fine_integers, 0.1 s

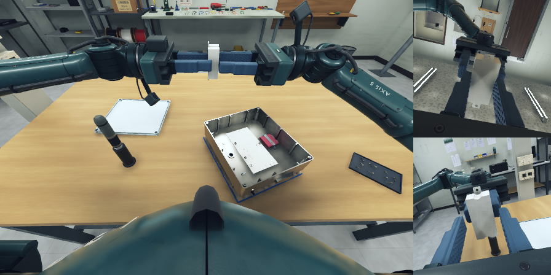R 441 -37 369, 1 100 2, 100 -1 0, 44. L 442 1 370, 0 -100 0, 100 0 0, 29. Base. Head 0 48. Camera 108 0 498, 67 0 -74, 0 -100 0
44073,-3711,36947,-12022,-11933,-12217,4415,44156,147,36956,12079,12119,-12093,2863,0,0,0,4,8386

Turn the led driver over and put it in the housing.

44059,-2939,37016,-12024,-11935,-12229,4415,44148,150,36971,12078,12113,-12095,1749,-4,-19,0,8,8385
